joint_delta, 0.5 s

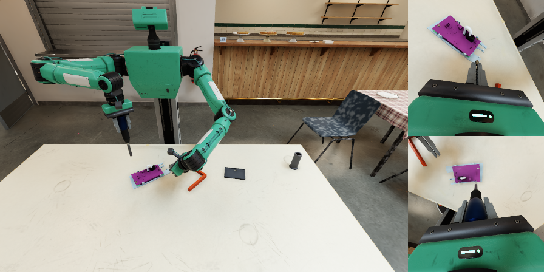R joints 100 26 -94 97 -82 88 31, 583 -55 1061, 3 2 -100, 65 -76 0, 37. L joints 55 29 -58 64 105 -98 96, 609 152 850, -49 -57 -65, -85 49 21, 3. Torso joints 648. Base. Camera 1297 309 1510, -83 0 -56, -1 100 1

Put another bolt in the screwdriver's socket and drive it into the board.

R500500501501500500500463 L502392526391555493326498 B500500500
